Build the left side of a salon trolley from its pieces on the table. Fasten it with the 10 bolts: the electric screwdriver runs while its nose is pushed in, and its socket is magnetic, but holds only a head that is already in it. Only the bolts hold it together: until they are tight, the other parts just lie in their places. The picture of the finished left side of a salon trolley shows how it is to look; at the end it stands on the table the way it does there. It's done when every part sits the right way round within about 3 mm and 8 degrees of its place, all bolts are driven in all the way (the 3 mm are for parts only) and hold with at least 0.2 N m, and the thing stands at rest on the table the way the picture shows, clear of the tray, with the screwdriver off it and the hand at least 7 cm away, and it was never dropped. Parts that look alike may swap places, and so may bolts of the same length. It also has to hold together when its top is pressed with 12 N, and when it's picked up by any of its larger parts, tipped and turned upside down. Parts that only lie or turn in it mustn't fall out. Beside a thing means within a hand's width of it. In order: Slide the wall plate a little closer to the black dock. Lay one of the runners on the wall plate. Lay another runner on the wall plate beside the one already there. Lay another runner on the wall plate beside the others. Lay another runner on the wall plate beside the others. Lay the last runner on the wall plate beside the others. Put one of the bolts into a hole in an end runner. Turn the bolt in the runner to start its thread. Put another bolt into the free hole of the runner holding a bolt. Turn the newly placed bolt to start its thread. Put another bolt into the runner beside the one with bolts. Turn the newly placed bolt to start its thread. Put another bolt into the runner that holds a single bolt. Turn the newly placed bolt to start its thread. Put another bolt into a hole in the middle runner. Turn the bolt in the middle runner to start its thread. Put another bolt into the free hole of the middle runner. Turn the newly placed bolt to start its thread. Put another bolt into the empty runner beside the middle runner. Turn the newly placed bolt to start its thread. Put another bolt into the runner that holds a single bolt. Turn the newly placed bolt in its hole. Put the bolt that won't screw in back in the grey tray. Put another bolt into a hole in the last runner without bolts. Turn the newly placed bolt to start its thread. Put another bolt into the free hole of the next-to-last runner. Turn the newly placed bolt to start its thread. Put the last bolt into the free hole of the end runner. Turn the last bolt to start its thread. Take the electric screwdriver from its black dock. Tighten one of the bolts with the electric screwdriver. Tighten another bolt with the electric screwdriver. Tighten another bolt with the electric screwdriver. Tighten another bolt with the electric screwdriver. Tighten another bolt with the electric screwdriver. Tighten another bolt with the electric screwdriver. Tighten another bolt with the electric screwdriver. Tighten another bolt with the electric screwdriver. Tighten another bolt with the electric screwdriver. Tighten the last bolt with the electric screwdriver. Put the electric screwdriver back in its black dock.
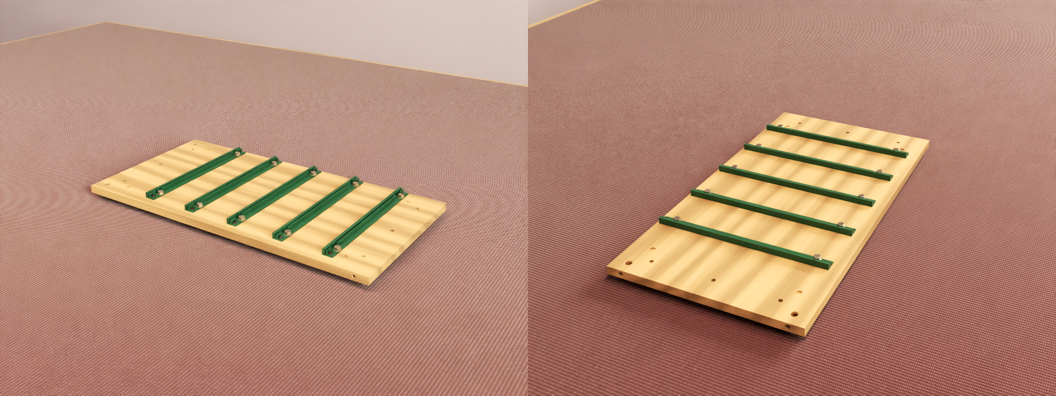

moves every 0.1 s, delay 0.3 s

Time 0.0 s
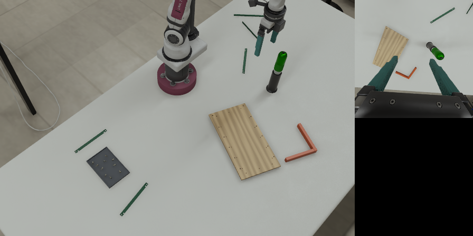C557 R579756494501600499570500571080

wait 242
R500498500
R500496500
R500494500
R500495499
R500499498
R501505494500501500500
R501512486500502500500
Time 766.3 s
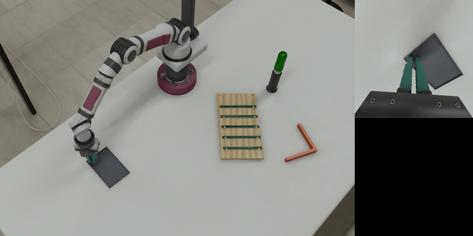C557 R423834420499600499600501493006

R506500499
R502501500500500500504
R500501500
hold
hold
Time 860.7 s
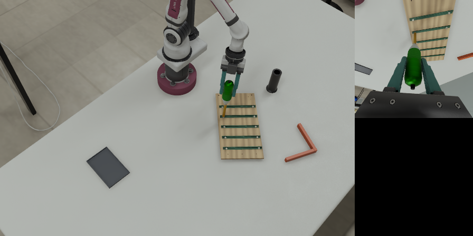C557 R549793469492594466597500476035

R500503500
R500503500
R500503500
hold
hold
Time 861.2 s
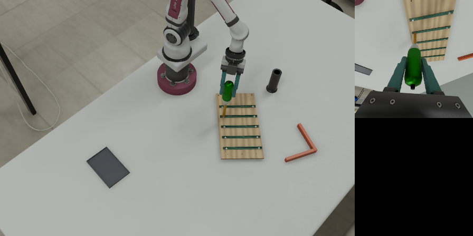C557 R549794469492594466597500476035

hold
hold
hold
hold
hold
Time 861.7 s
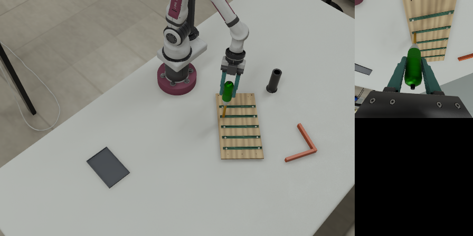C557 R549794469492593466597500476035

hold
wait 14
R499502500
R499502499
hold
hold
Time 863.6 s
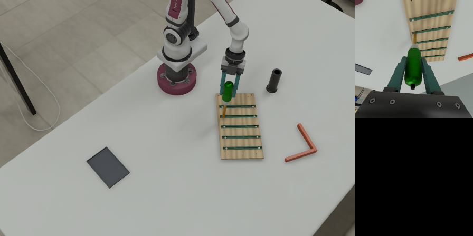C557 R549794469492594466597500476035

R500502500
hold
hold
R499502500
hold
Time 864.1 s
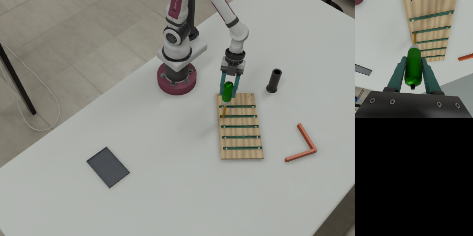C557 R549794469492594466597500476035

hold
R500502500
hold
hold
R499502500
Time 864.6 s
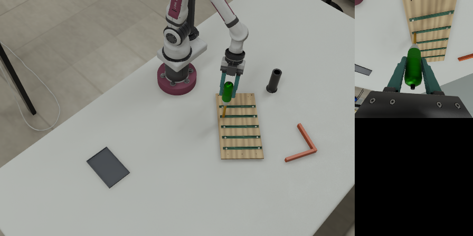C557 R548794469492594466597500476035

hold
hold
R500502500
hold
hold
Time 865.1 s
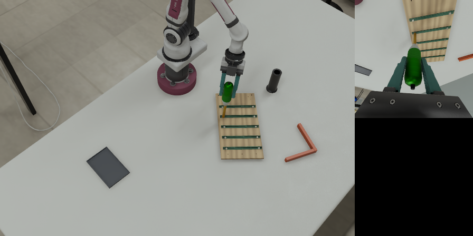C557 R548795469492594466597500476035

R499502500
hold
hold
R500502500
hold
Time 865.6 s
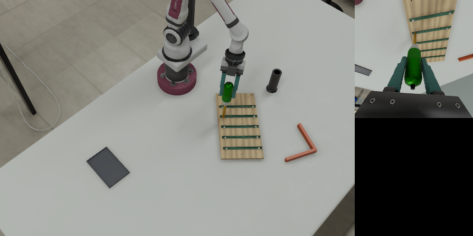C557 R548795469492594466597500476035

hold
R499502500
hold
R499503500
R500502500500501500500
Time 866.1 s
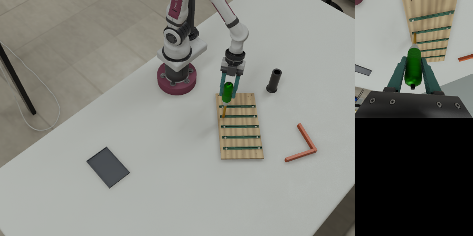C557 R549795469492594466597500477035

hold
hold
hold
hold
hold
hold
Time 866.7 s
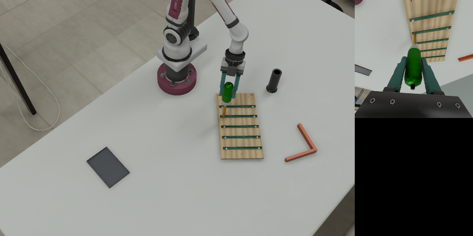C557 R549795469492594466597500476035

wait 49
R499501500
R499500500
R499499500
R500499500
R502499499500500501500
R505500499501500503500
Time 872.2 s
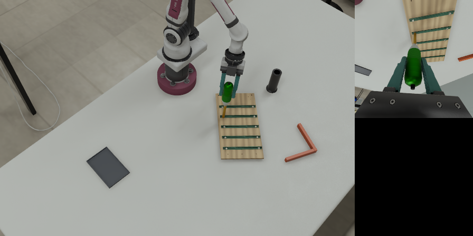C557 R548795469492594466597500476035

R509500498501500505500
R513500497501500507500
R515501496502500509500
R516502496502500509500
R515502496502499508500
